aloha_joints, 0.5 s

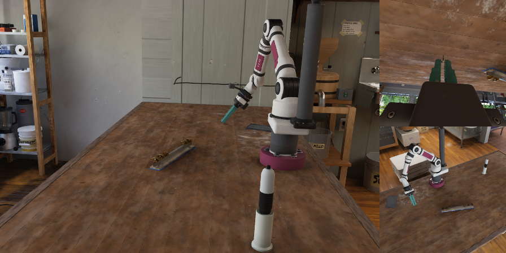R joints 77 38 114 51 48 31, 226 -346 77, 59 4 -80, -8 100 0, 6. Camera 251 1308 470, 8 -96 -25, -100 -9 2
[1.350, 0.672, 1.989, 0.891, 0.829, 0.545, 0.08]

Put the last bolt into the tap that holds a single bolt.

[1.214, 0.926, 1.747, 0.579, 1.449, 0.043, 0.07]
